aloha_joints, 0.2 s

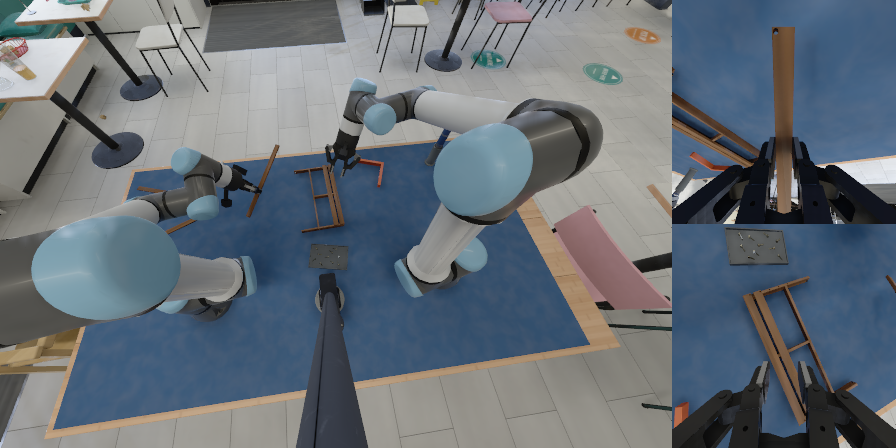R joints 15 9 108 103 68 31, 446 -86 168, -31 31 -90, 36 91 19, 32. L joints -8 -11 144 145 66 -41, 433 241 116, 23 -37 -90, 59 79 -17, 18. Camera -99 -8 843, 43 -6 -90, -13 -99 0
[-0.144, -0.196, 2.521, 2.522, 1.157, -0.712, 0.21, 0.254, 0.149, 1.888, 1.796, 1.181, 0.537, 0.37]

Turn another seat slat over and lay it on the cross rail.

[-0.112, -0.166, 2.563, 2.696, 1.026, -0.689, 0.10, 0.179, 0.168, 1.844, 1.669, 1.070, 0.503, 0.37]
